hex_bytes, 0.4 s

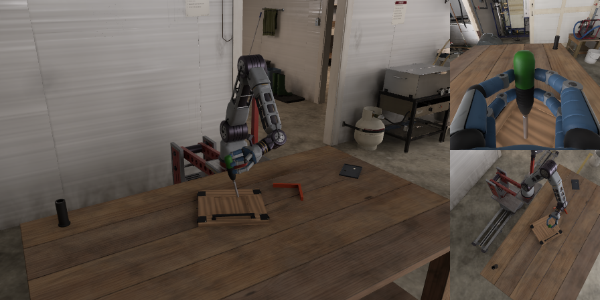R 23 676 1455, -80 27 -53, -55 2 84, 24, tips 18 -20 146, 18 20 146, -18 20 145, -18 -20 145. Base. Camera 881, 0 38 92, 100 0 0

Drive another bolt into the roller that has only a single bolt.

90C7FCB9969C9867FDEDB800800800800800800800800800800800800800800800
